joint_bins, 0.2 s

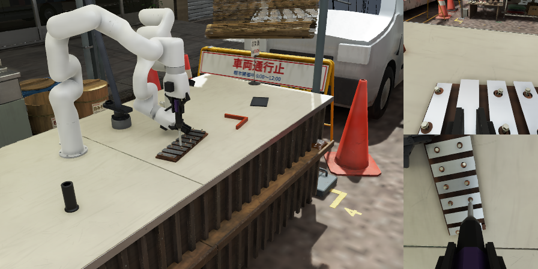R joints 31 4 4 115 0 61 -57, 459 -54 213, 0 0 -100, 100 3 0, 28. L joints 76 21 -6 148 -89 65 168, 359 92 41, 90 24 -37, 26 -97 0, 13. Camera 1492 -1143 757, -58 70 -41, 78 63 -3

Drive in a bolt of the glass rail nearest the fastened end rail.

129 127 128 129 128 128 155 0 128 128 128 128 128 128 128 37
